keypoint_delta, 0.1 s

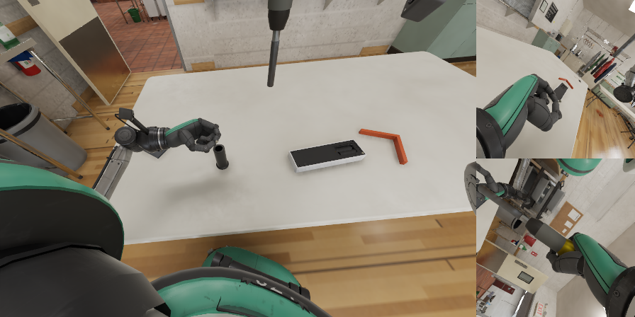R 14 -14 318, -57 10 81, -81 7 -58, 0, tips 36 65 102, 20 35 71, 6 34 70, -9 31 65, -22 30 62. L -69 317 276, 85 25 -46, -49 7 -87, 0, tips 18 -39 106, 19 -52 108, 6 -44 70, -10 -40 62, -21 -40 57. Base. Head 20 46. Camera 498, -4 81 58, 100 5 0

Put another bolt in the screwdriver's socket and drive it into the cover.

R500499500500501499500501499t498504498i502508485m499511487r499512486l500509483 L534502492510461500509461501t500500500i500501499m500500501r500500500l500500500
